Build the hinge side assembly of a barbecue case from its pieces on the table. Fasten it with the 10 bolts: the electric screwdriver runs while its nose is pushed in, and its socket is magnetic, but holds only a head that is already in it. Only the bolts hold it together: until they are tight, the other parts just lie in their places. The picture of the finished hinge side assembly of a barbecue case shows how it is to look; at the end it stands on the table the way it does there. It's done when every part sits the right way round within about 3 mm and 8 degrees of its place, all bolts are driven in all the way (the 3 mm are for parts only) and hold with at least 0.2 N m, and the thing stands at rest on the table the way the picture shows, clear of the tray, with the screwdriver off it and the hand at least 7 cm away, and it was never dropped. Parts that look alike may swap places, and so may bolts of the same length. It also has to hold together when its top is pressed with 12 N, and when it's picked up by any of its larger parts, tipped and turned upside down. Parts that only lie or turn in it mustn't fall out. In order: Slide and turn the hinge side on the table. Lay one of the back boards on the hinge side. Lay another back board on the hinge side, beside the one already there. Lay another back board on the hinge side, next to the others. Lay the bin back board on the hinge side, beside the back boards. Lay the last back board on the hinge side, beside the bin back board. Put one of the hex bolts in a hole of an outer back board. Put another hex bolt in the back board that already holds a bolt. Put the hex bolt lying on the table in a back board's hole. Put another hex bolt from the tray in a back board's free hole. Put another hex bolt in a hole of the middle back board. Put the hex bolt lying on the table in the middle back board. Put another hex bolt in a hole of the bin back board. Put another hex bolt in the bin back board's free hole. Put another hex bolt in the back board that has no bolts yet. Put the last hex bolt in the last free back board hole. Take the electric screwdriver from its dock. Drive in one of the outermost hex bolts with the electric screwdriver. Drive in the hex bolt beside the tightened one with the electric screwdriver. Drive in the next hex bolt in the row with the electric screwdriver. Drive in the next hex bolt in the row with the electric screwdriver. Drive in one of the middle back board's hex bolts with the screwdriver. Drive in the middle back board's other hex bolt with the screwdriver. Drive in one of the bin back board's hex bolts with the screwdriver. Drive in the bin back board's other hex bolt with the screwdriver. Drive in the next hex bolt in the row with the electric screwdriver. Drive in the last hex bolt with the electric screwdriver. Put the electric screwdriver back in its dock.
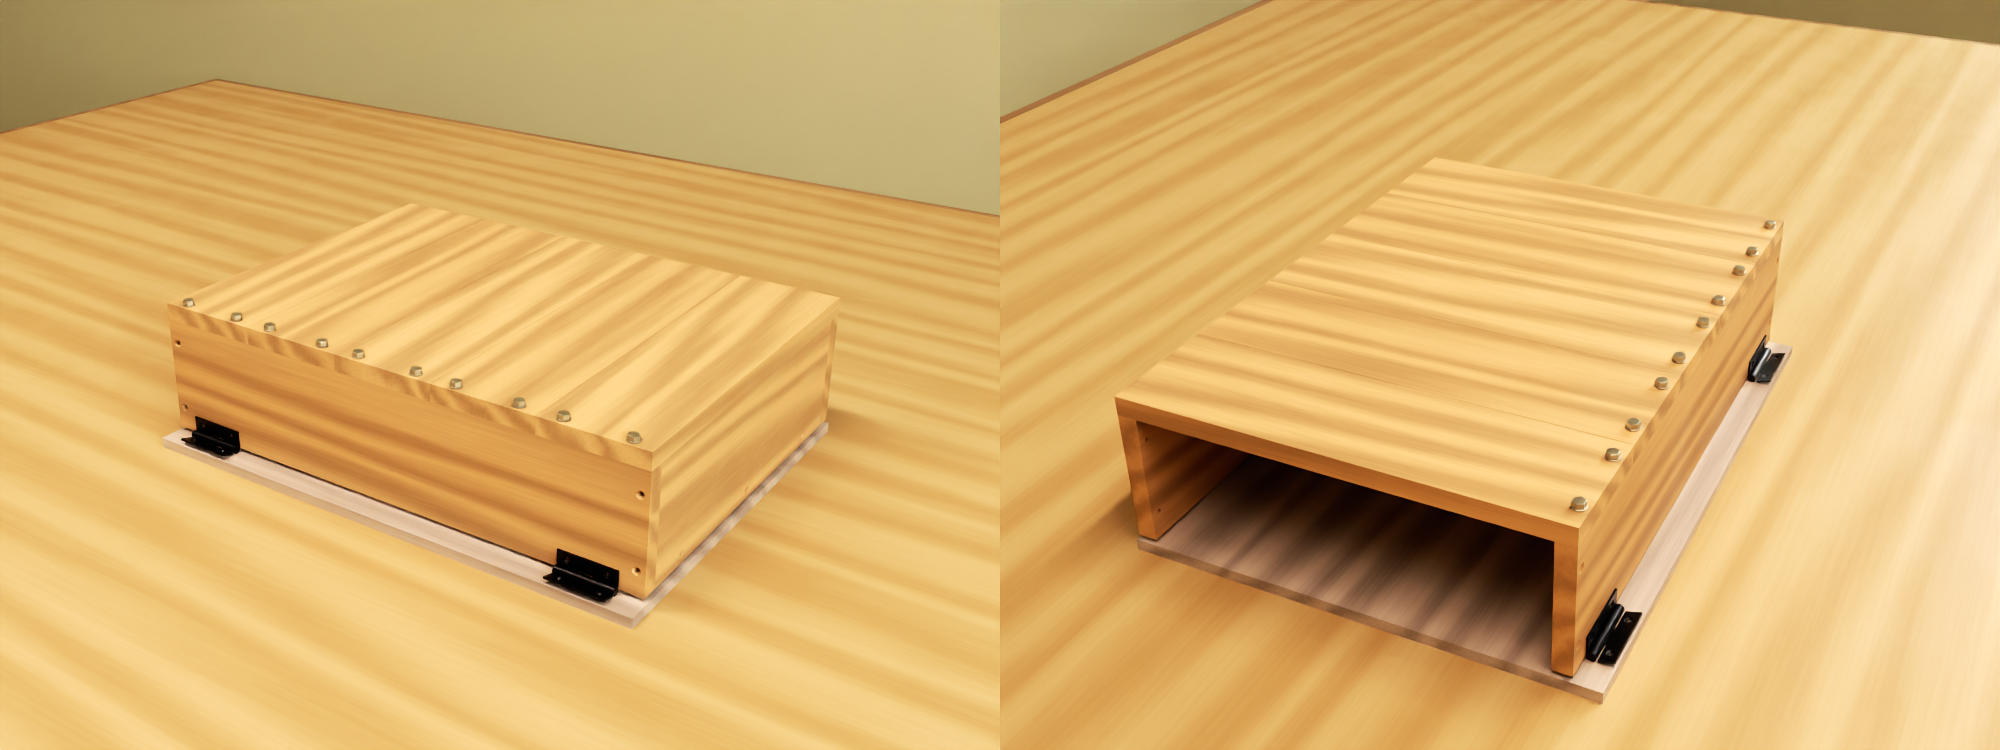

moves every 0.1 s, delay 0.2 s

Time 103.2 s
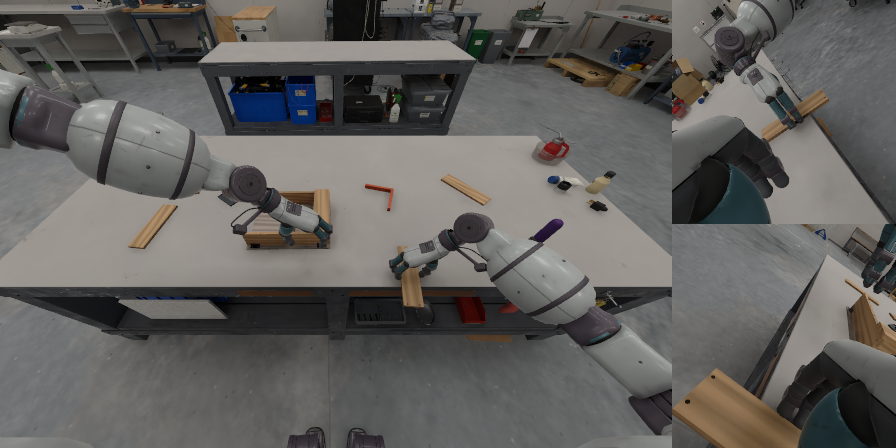C550 R560669338499600500400499500059t518516653i530596655m506594654e640613245 L476636348503600509400503499072t521488653i530396655m506396655e371509307 E500550

Rt501497500i500503500m500503500
Rt502496500i500503500
Ri500503500
Rt502495501
Rt502493501i500505500m500503500
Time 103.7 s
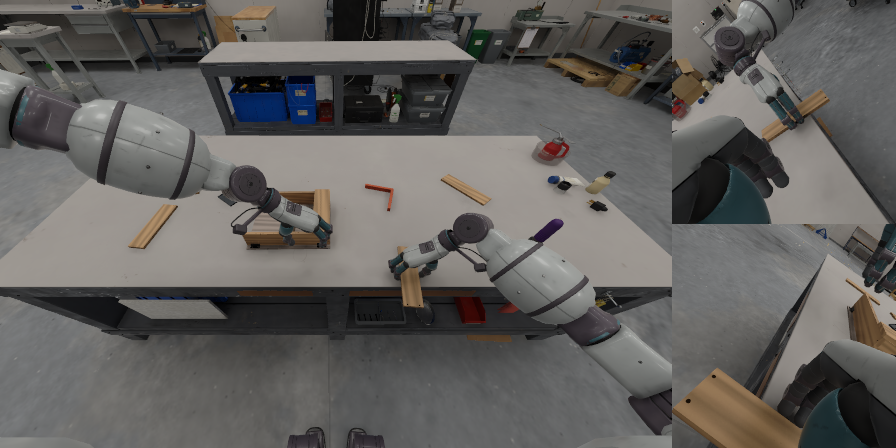C550 R560669338499600500400499500063t518515652i530599655m505598654e640613245 L476636348503600509400503499072t521488653i530396655m506396655e371509307 E500550

Rt504491501i500507500m500507500
Rt504491500i500504500
Rt505492500
R502500500t504492500i500501500m500503500
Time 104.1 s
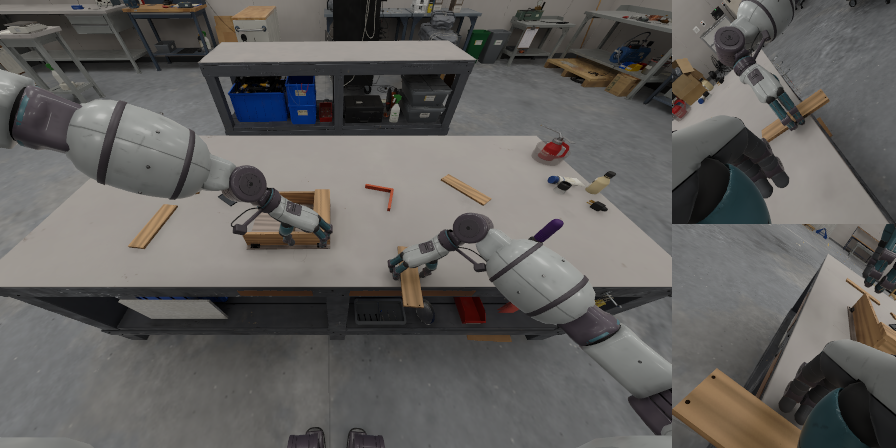C550 R560669338499600500400499500073t520510653i530605655m505603654e640613245 L476636348503600509400503499072t521488653i530396655m506396655e371509307 E500550

R502494501t504490500i500504500m500505500
R501491497500501501500t501494500
R499492487500502501500t498500500i500504500m500504500
R499496476500503500500i500504500m500504500
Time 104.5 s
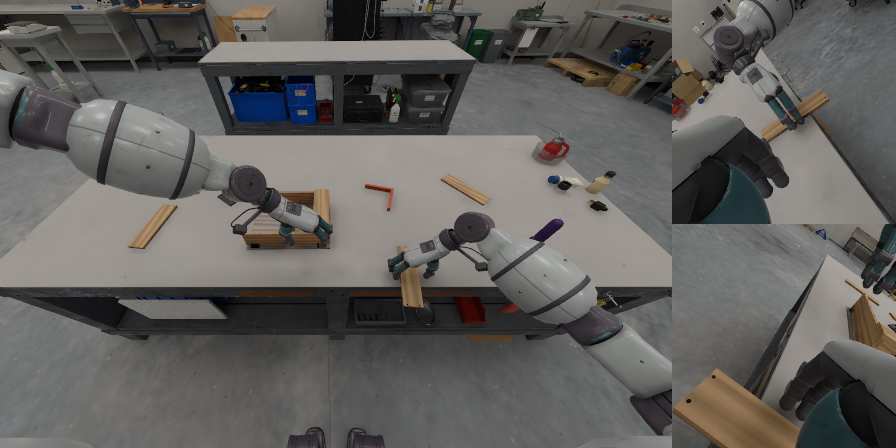C551 R560667338498600500400498500087t524500653i530608655m505608654e641612245 L476636348503600509400503499072t521488653i530396655m506396655e371509307 E500550

R499497471500504500500t498504500
R499498471500504500500t499502500
R498499473500503500500i500501500
R499499480500502500500
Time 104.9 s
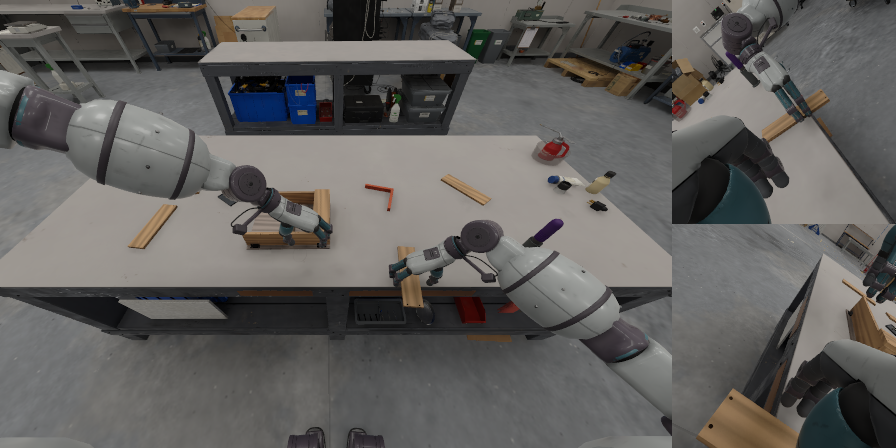C550 R560666328499600500400499505088t522503653i530611655m505612654e646609236 L476636348503600509400503499072t521488653i530396655m506396655e371509307 E500550

hold
R500500498
hold
hold
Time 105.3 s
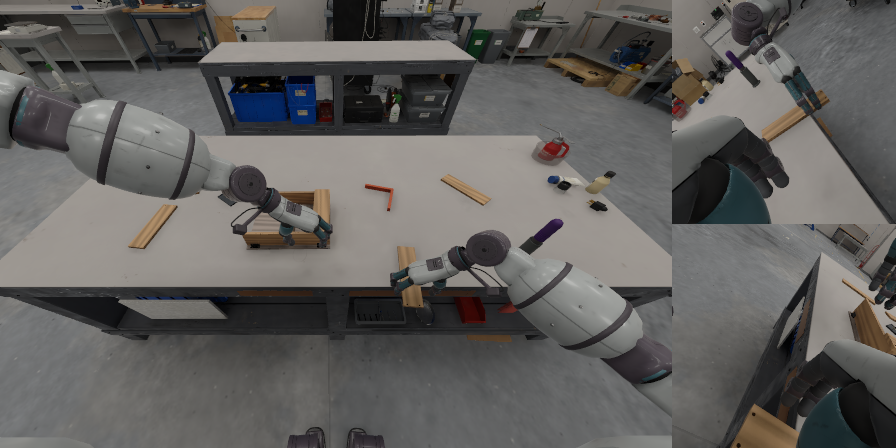C550 R560665323499600500400499507088t522504653i530612655m505612654e648606232 L476636348503600509400503499072t521488653i530396655m506396655e371509307 E500550

hold
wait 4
R500501500
R499505499
R498509499499501500500
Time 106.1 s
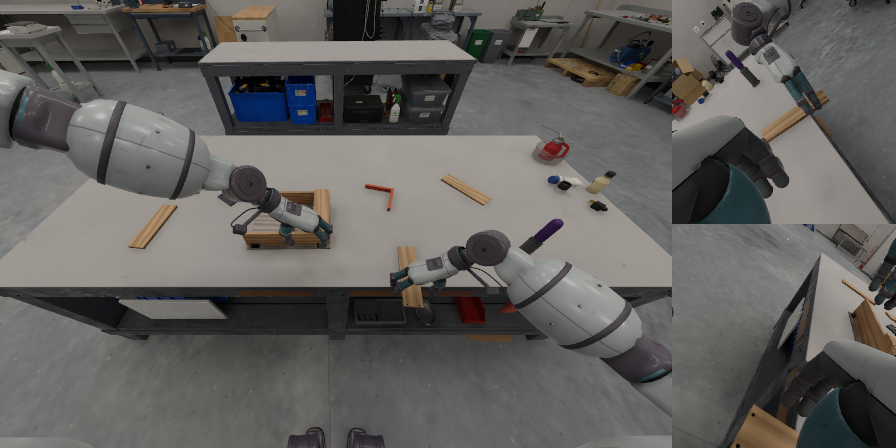C551 R559665323499600500400499507088t522504653i530612655m505612654e648606232 L476636348503600509400503499072t521488653i530396655m506396655e371509307 E500550

R498511500
R499510501
R500508500
R500507500
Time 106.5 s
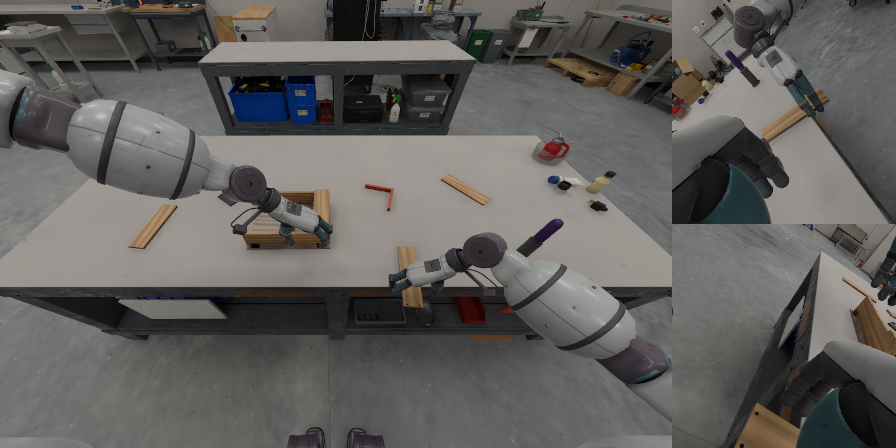C551 R559669322499600499400499508088t522504653i530612655m505612654e647608232 L476636348503600509400503499072t521488653i530396655m506396655e371509307 E500550

hold
hold
hold
hold
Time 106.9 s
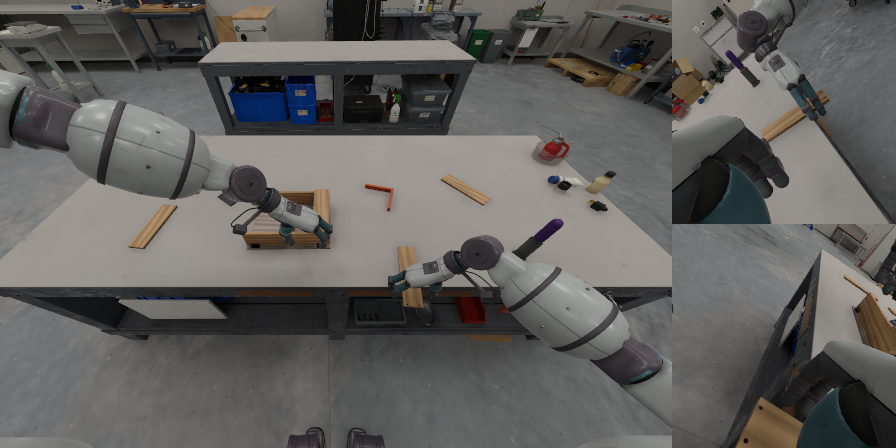C551 R559671323499600499400499508088t522504653i530612655m505612654e646609232 L476636348503600509400503499072t521488653i530396655m506396655e371509307 E500550

hold
Rt500502500i500499500m500498500
Rt500505500i500496500m500495500
hold
Rt500505500i500496500m500495500
Rt500504500i500496500m500495500
Rt500504500i500496500m500495500
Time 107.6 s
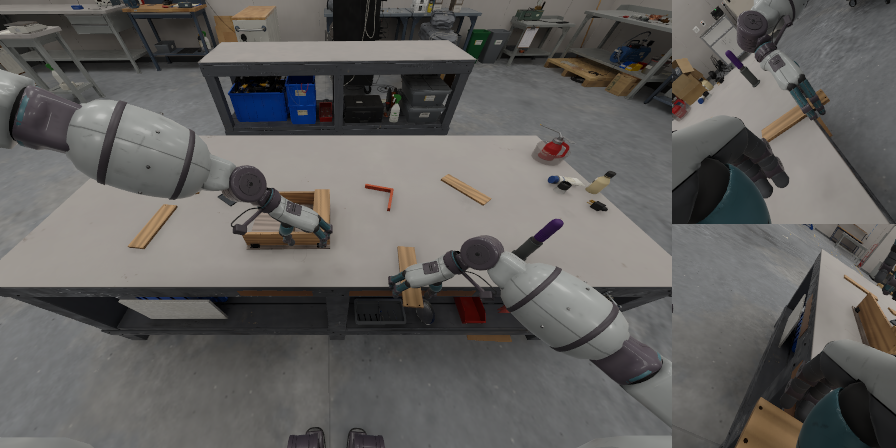C551 R559671323499600499400499508079t522508653i530608655m505607654e646609232 L476636348503600509400503499072t521488653i530396655m506396655e371509307 E500550

Rt500504500i500496500m500495500
Rt500504500i500496500m500495500
Rt499504500i500496500m500495500
Rt499504500i500495500m500495500
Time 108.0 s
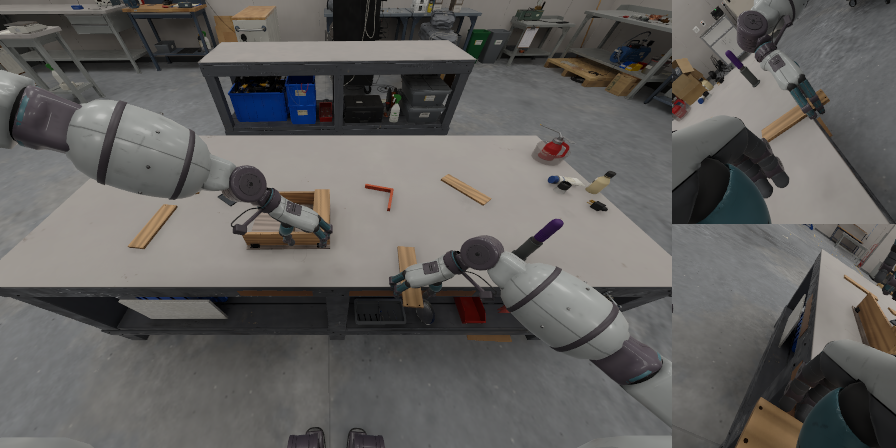C551 R559671323499600499400499508067t522513653i530602655m506600654e646609232 L476636348503600509400503499072t521488653i530396655m506396655e371509307 E500550

Rt500504500i500495500m500495500
Rt500504500i500495500m500495500
Rt500504500i500495500m500501500
Rt500499500i500495500m500501500
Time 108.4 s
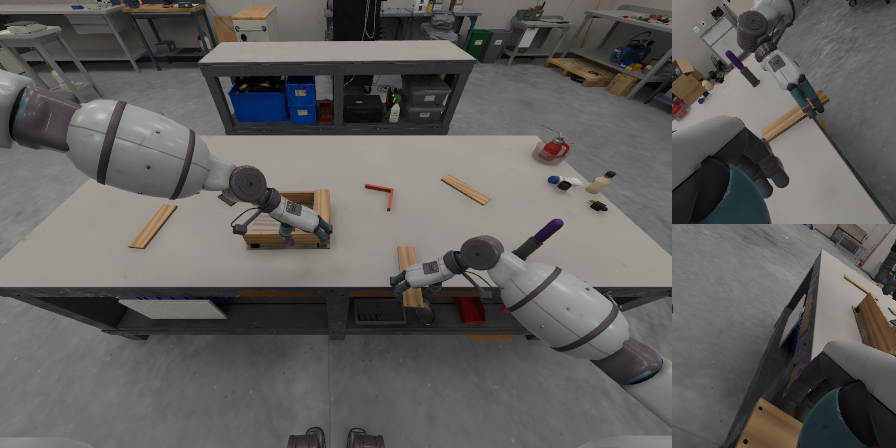C551 R559671323499600499400499508060t521517653i530597655m506596655e646609232 L476636348503600509400503499072t521488653i530396655m506396655e371509307 E500550

Rt500501500i500499500m500499500
Rt501507499i500496499m500496499
Rt501515499i500492499m500494499
Rt501518498i500490499m500494499
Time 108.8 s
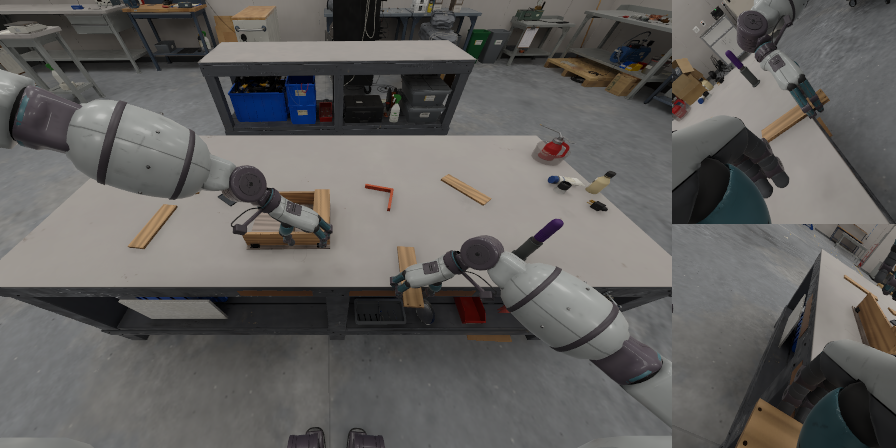C551 R559671322499600499400499508057t521518653i530595655m505595654e646609232 L476636348503600509400503499072t521488653i530396655m506396655e371509307 E500550

Ri500490499
Rt501518497i500488498m501492498
Rt501517498
hold
Rm500493499
Rt501518498
hold
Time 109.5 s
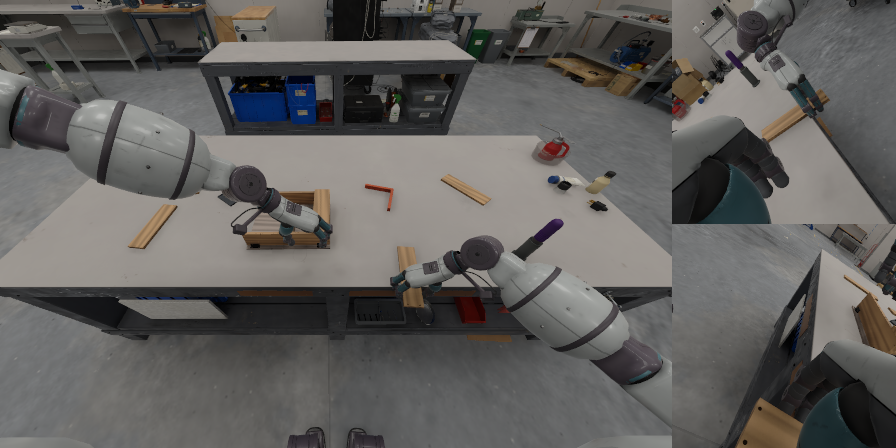C551 R559671323499600499400499508056t521518653i530594655m506595655e646609232 L476636348503600509400503499072t521488653i530396655m506396655e371509307 E500550

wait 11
Le496506498
Le490514496
Le486520494
Le484524493
Le484523490
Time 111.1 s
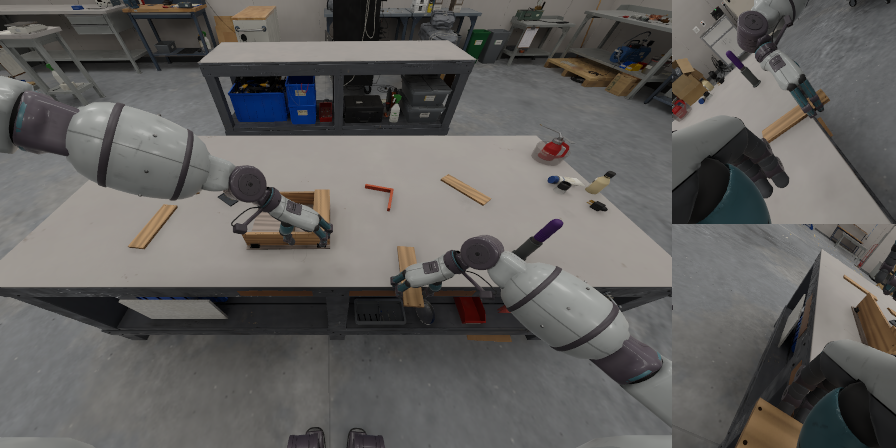C550 R559670321499600498400499508056t521518653i530594655m506595655e646609231 L476635347503600509400503499072t521488653i530396655m506396655e368513305 E500550

Le485528491
Le485530490
Le485532490
Le486532489
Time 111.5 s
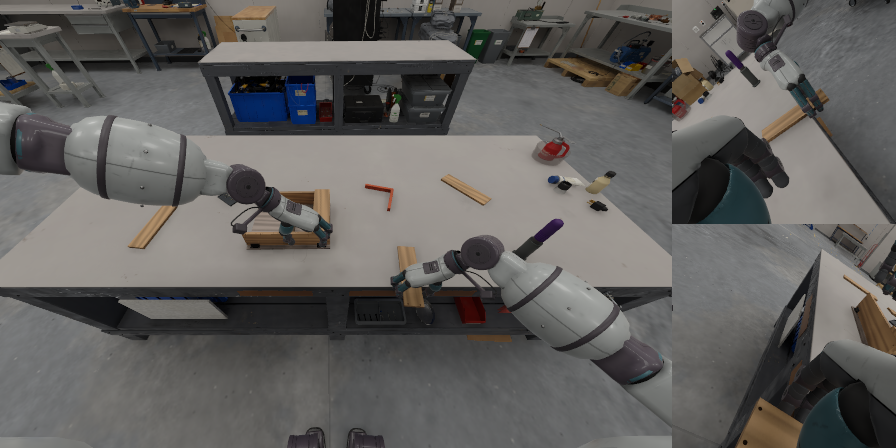C550 R559671322499600499400499508056t521518653i530594655m506595655e646609231 L476636348502600509400502499072t521488653i530396655m506396655e362524302 E500550

Le488532489
hold
Le497509496
hold
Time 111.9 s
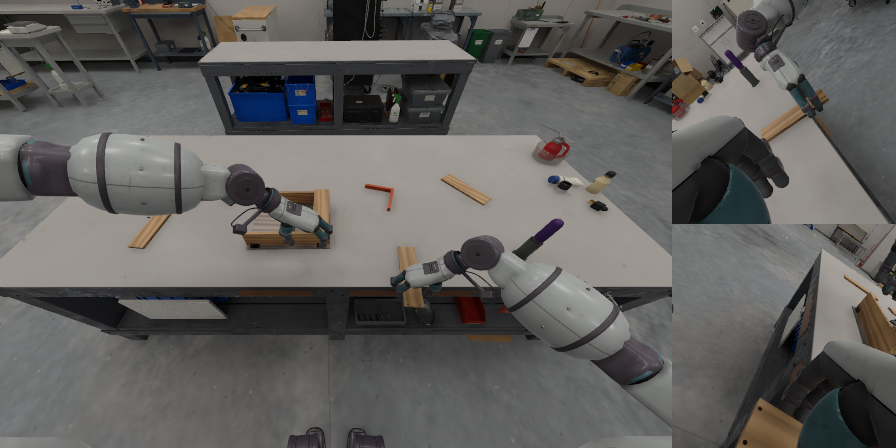C551 R559671323499600499400499508056t521518653i530594655m506595655e646609232 L476636348503600509400503499072t521488653i530396655m506396655e357535298 E500550

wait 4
Ri499490498
hold
R500498500 L497499500500499500500
R500494499t502518498 L492497501500497500500e496492496
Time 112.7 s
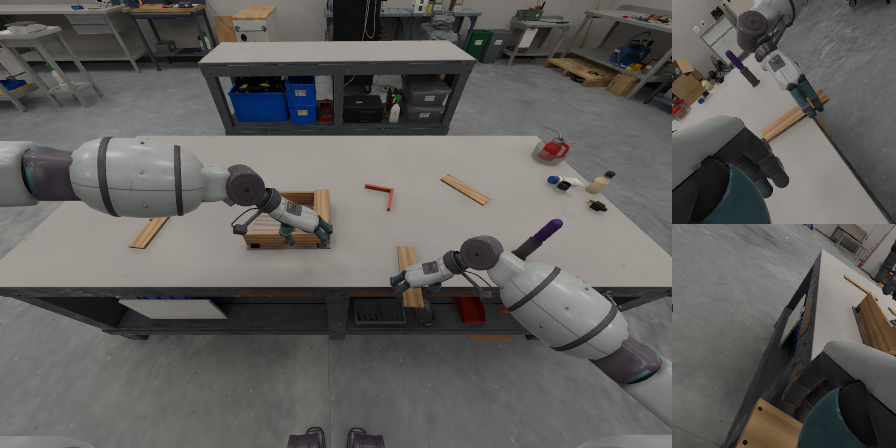C551 R559671323499600499400499508056t521518653i529594654m506595655e646609232 L476636348503600509400503499072t521488653i530396655m506396655e357537298 E500550

R498487501 L483494503500493500500e493482492
R494479504 L474490506499489500500e490471487
R487471510500499499500i500489499 L467486508499486499500e488465482
R478467515t501518498 L463485508499485499500e488464479
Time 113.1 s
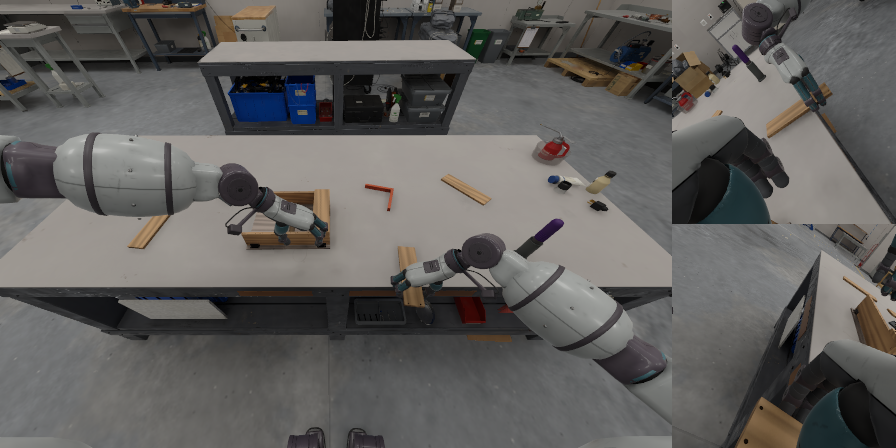C551 R558666323499600499400499508056t522518653i529594654m506595655e647608233 L469633349502600509401503490072t521488653i530396655m506396655e354530294 E500550

R469466519500499498500 L461487507498484500500
R463465523500499497500 L460484509498484500500
R460469524500499497500 L460486508498484500500
R459471526500499497500 L461485508499485500500
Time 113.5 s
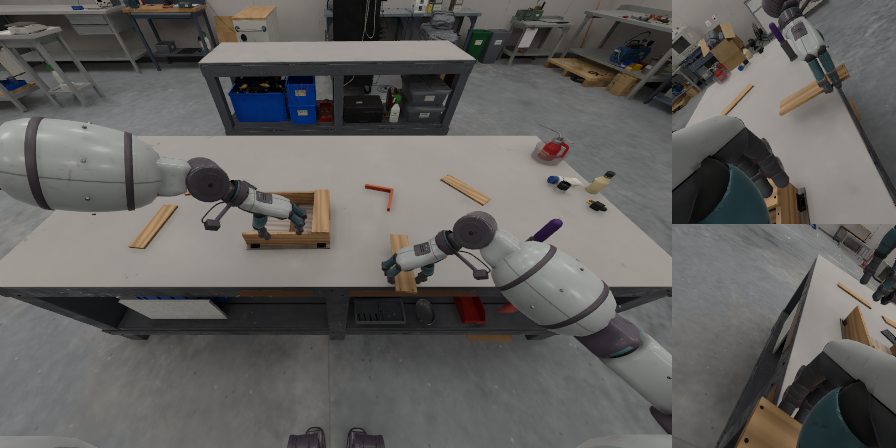C550 R547653330501600499400502506056t522518653i529594655m506595655e641612246 L454628352501600507405504469072t521488653i530396655m506396655e348520285 E500550

R458473526500499497500t500518497 L462484508499484500500
R457475526500499497500 L462484508499484500500
R456478527501498497500m500493498 L461485508499484500500
R455481529501498497500 L461485509499485500500
